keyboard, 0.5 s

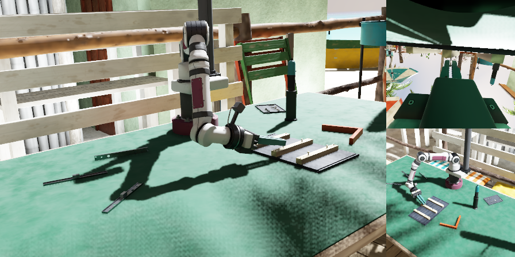R 230 352 1103, 89 26 37, -39 0 92, 6. Camera 396, -1 26 96, 100 5 0

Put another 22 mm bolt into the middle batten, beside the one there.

> d1 f2 w1 x6
